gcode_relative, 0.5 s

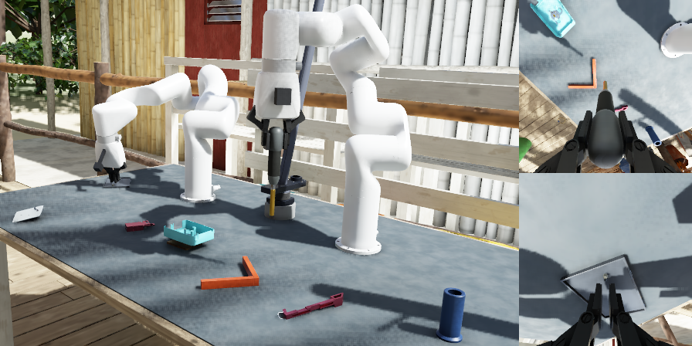R 184 -666 42, -23 -12 -97, 46 -89 0, 9. L 371 270 328, 0 0 -100, -82 58 0, 35. Camera 1287 1016 518, -74 -64 -22, -66 75 4

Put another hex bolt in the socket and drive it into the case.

T1 G91 G1 X-0.2 Y0.1 Z-10.4 A0.1 B0.1 C-0.1 S9.7
T2 G91 G1 X0.0 Y0.0 Z0.0 A0.0 B0.0 C0.0 S0.0
